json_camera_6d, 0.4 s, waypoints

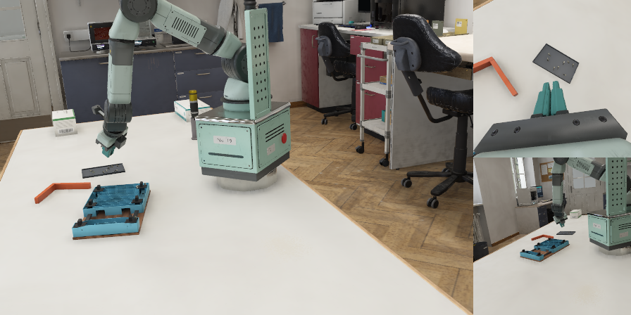R -429 -20 1755, -33 53 78, 53 -58 62, 6. Camera 1347, -6 -95 -30
{"arm": {"position": [-0.429, -0.020, 1.755], "rotation": [-0.780, -0.619, 0.096, 0.533, -0.576, 0.619], "gripper": 0.006}}

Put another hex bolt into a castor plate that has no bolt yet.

{"arm": {"position": [-0.367, 0.019, 1.624], "rotation": [-0.967, -0.193, 0.164, 0.249, -0.594, 0.765], "gripper": 0.000}}
